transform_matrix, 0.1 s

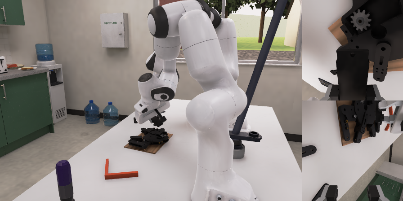R 496 -255 153, 0 75 -67, 14 66 74, 39. L 411 -63 110, 0 -46 -89, 63 69 -36, 31. Camera 18 1080 545, 33 -91 -26, -94 -34 -1
right matrix: -0.990 0.140 0.000 0.496 0.094 0.659 0.746 -0.255 0.104 0.739 -0.666 0.153; gripper: 0.039
left matrix: -0.775 0.632 -0.005 0.411 0.562 0.685 -0.464 -0.063 -0.290 -0.362 -0.886 0.110; gripper: 0.031

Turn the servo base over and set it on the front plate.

right matrix: -0.999 -0.055 -0.003 0.492 -0.042 0.741 0.670 -0.263 -0.035 0.669 -0.743 0.150; gripper: 0.042
left matrix: -0.539 0.842 -0.007 0.394 0.801 0.509 -0.316 -0.054 -0.262 -0.176 -0.949 0.105; gripper: 0.023
